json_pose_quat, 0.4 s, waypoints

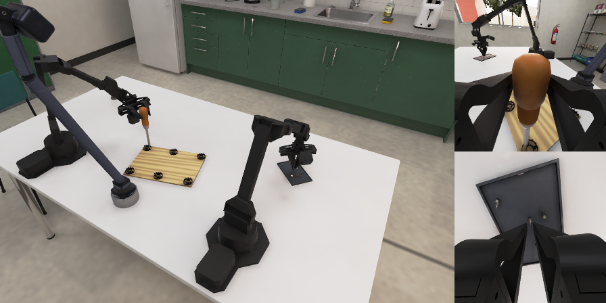R 499 -505 787, 0 0 -100, 62 -79 -1, 8. L 284 125 955, -27 -95 -13, -96 27 1, 37. Camera -491 -757 1633, 68 40 -62, 52 -86 0
{"right": {"position": [0.499, -0.505, 0.787], "rotation": [0.003, -0.945, -0.327, 0.001], "gripper": 0.008}, "left": {"position": [0.284, 0.125, 0.955], "rotation": [0.528, 0.454, -0.598, 0.396], "gripper": 0.037}}

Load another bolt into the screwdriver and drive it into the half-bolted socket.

{"right": {"position": [0.499, -0.505, 0.781], "rotation": [0.003, -0.945, -0.327, -0.003]}, "left": {"position": [0.277, 0.125, 0.946], "rotation": [0.526, 0.454, -0.597, 0.401], "gripper": 0.032}}
